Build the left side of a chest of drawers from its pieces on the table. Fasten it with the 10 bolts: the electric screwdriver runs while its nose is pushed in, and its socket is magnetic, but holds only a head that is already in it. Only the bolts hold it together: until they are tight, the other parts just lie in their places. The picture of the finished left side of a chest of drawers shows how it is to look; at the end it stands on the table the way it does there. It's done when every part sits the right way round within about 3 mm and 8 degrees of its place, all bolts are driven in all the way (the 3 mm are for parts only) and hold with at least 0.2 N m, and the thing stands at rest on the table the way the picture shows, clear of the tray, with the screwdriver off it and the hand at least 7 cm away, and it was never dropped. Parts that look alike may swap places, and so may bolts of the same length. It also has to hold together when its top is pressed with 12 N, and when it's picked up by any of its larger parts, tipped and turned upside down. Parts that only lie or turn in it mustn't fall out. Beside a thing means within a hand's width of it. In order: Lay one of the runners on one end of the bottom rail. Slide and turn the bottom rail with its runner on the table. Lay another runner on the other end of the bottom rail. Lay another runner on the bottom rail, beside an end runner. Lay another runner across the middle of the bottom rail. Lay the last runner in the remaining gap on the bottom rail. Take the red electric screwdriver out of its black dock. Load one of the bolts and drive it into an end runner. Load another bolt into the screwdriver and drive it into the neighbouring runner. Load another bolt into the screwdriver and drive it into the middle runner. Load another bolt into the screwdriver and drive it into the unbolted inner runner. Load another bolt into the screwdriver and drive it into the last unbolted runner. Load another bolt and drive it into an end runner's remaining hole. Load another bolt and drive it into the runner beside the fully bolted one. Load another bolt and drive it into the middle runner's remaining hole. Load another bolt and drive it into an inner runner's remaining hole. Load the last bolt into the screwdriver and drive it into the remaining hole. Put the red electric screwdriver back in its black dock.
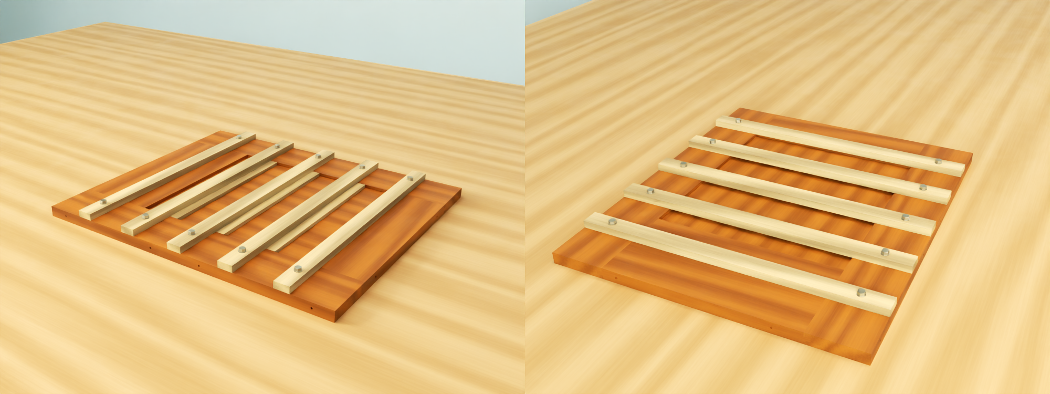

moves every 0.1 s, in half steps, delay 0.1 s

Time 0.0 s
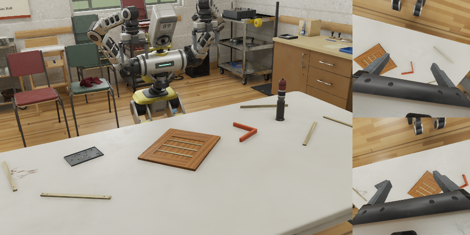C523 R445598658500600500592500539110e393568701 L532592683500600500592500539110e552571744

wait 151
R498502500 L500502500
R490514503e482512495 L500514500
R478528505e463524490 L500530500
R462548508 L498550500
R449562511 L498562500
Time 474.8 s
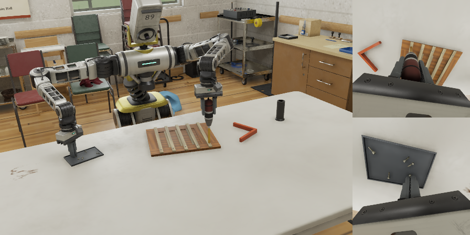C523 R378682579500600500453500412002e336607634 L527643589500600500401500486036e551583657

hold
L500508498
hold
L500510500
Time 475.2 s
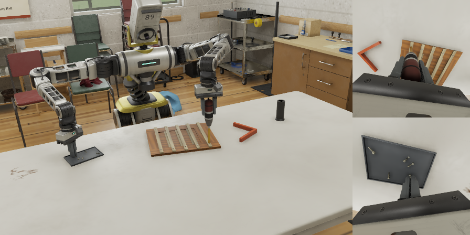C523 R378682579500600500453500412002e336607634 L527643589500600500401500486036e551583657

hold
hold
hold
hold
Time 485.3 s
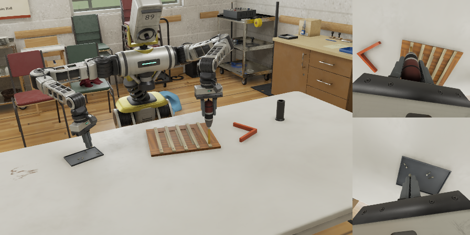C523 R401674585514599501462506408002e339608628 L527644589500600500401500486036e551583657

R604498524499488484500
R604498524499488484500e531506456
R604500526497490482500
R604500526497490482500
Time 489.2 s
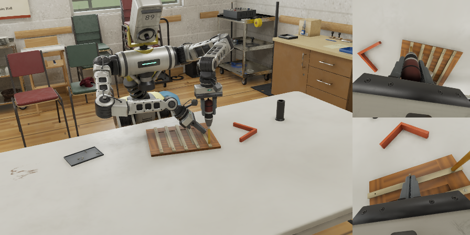C523 R525677616571570504506500400002e415633598 L527642589500600500401500486036e551582657

R492480496 L493450510498500506500
R473464492500494502500 L483448523495500514500
R441466484500486502500 L468456542489500525500
R416474477500482502500 L459468555486500533500
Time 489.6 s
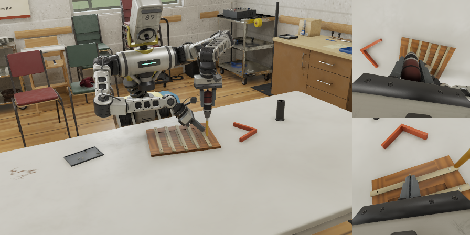C523 R520672615570571506509500400002e409628596 L525632593493600496401492486036e556579664

R408476475500478500500 L457474559486500535500
R406478476502478500500 L457476559486500537500e552512569
R406478474502478500500 L455478559486500537500
R406480476500478498500 L455482555486500535500
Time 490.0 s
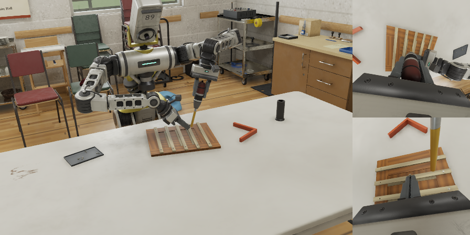C523 R500667609568571517524500403002e388623596 L515627605467593485407465489036e568581679

R406480476500478498500 L455492547488500531500
R423486481502482498500 L458506533491500525500
R455500493502486498500 L465520514495500514500
R482510499 L474526500498500506500
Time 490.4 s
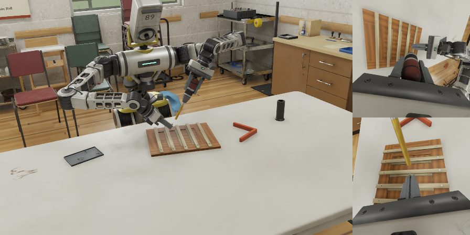C523 R483663605567570527537500407002e374622600 L506626614449583478416446492036e573587687

L482524495
L488516497
hold
R500498500
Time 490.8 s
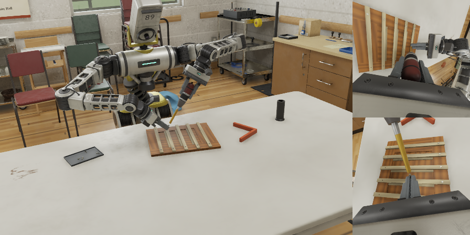C523 R481665605566570528539500408002e374622600 L502631613448582478417445492036e572588685

R500498500500498500500 L502498500500500502500
hold
hold
hold
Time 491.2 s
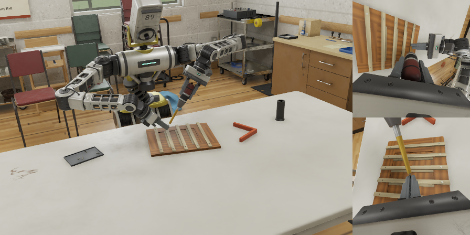C523 R481664605566570529540500408002e374622600 L502631613447582478417445492036e572588685

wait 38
R502496500
R504494502
R504494502
R504496500 L500498500502494502500
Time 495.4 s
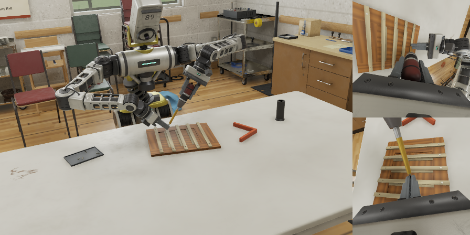C523 R482664605566570529540500408002e374622600 L502631613447582478417445492036e572588685

L500498500512478507500
R502498500 L502498500523464511500
R502498502 L502498500527458510500
R500498504 L500500500527458510500
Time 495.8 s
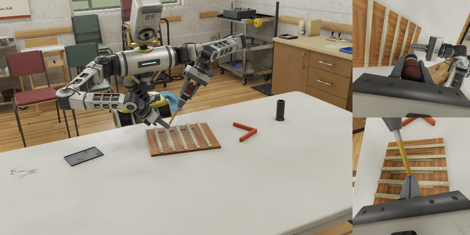C523 R483663605566570529540500408002e375622599 L503631613447582477424443470036e572587685

R496498504 L500500500527460512500e496484502
R498494500 L500500500527460512500
R502496500 L500500502525458511500
R504498500 L500500502527460510500
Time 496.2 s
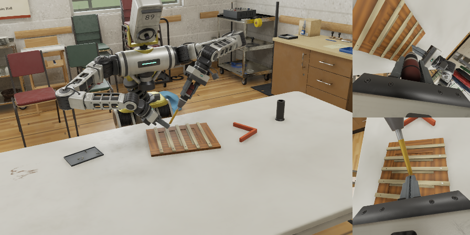C523 R482663605566570528540500408002e375621600 L503631613447582477443446438036e571584686

L500500502527460512500
L498500500527460512500
L498500500527460510500
L498500500527458510500
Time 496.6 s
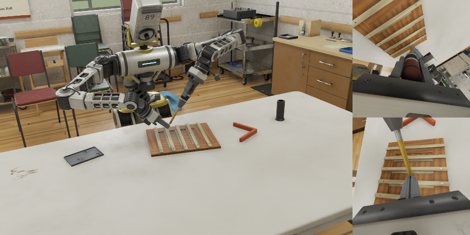C523 R482663605566570529540500408002e375621599 L503631613447582477471458414036e571582686

L498502500525458511500
L498502502525460513500
L500502500527460512500
L500500500527458510500
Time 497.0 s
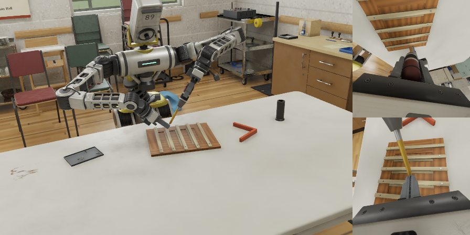C523 R482663605566570529540500408001e375621599 L503631614447582477503475403036e570580687

L498500502527458510500e492478502
L498500502527460510500
L500498500527460510500
L500498500523466509500
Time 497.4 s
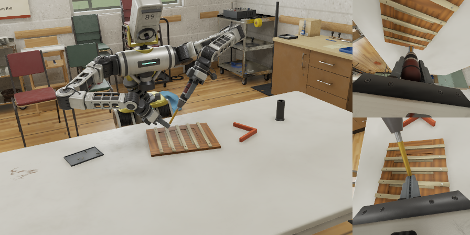C523 R483663605566570529540500408001e375621599 L503631614447582477539499408036e569576688

L500498502512482505500
hold
hold
hold
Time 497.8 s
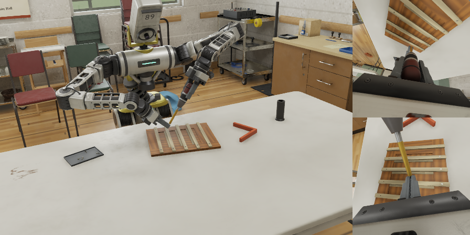C523 R483663605566569529540500408002e375621599 L503631614447582477546504411036e568575688

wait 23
R500502500500502500515
R500502500500500500511
R500500500500500500500 L500498500
hold
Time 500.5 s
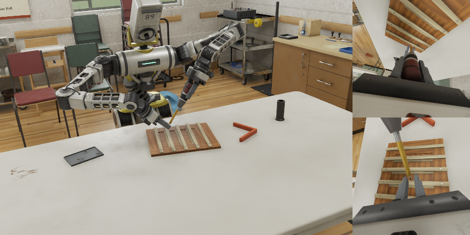C523 R483663605566570528540500408013e375621600 L503631614447582477546505411036e568575688

R494494498 L504492502
R477482491502502502500 L512480505
R459478486513516511500 L519474513494510494500
R441486482530538526500e463466512 L522480525487530481500
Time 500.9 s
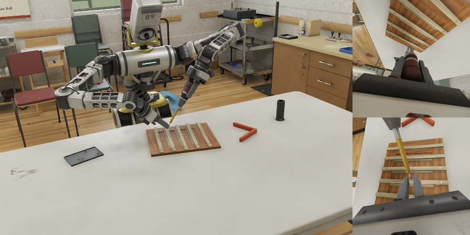C523 R479661603566570528537502407013e371619601 L504629615447582477545504411036e569575690

R431498480540556536500 L522488533480546471500
R429506482542564540500 L518494535478556469500
R431510484543568542500 L514498535478562469500
R431510482541572542500 L514500535480564469500
